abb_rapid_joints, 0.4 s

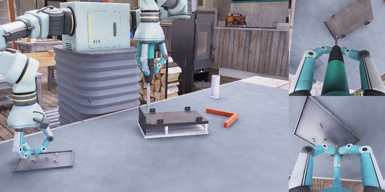R joints 72 62 -83 83 -126 95 -82, 500 -456 21, 0 1 -100, -28 -96 -1, 11, tips 0 -14 133, 12 6 132, -12 7 132. L joints 99 -3 -87 64 -124 118 93, 539 -79 227, 1 0 -100, 42 91 1, 27, tips 0 21 146, 21 -11 146, -18 -10 146. Torso joints 308. Base. Camera 1268 -629 389, -78 57 -26, 59 81 1
T_ROB_R: MoveAbsJ [71.7,61.8,-83.0,82.5,-126.1,95.5,-81.8], vmax, fine, tool0;
T_ROB_R: g_MoveTo 11.1;
T_ROB_R: Set_thumb [0.0,-13.6,132.7];
T_ROB_R: Set_index [11.7,6.5,132.2];
T_ROB_R: Set_middle [-11.7,7.1,132.5];
T_ROB_L: MoveAbsJ [99.1,-3.0,-86.7,64.4,-123.8,117.8,93.4], vmax, fine, tool0;
T_ROB_L: g_MoveTo 27.5;
T_ROB_L: Set_thumb [0.0,20.7,145.9];
T_ROB_L: Set_index [20.6,-11.4,146.2];
T_ROB_L: Set_middle [-18.2,-10.5,146.1];
Set_torso [308.1];
Set_base [0.0,0.0,0.0];

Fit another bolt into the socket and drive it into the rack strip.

T_ROB_R: MoveAbsJ [70.4,61.3,-83.9,81.5,-125.5,92.4,-89.0], vmax, fine, tool0;
T_ROB_R: g_MoveTo 11.3;
T_ROB_R: Set_thumb [0.0,-14.1,132.8];
T_ROB_R: Set_index [11.6,6.9,132.3];
T_ROB_R: Set_middle [-11.6,7.1,132.5];
T_ROB_L: MoveAbsJ [99.3,-3.0,-86.7,64.4,-123.8,117.9,93.4], vmax, fine, tool0;
T_ROB_L: g_MoveTo 12.5;
T_ROB_L: Set_thumb [1.0,-4.3,131.9];
T_ROB_L: Set_index [-11.4,5.7,124.3];
T_ROB_L: Set_middle [13.7,4.8,124.0];
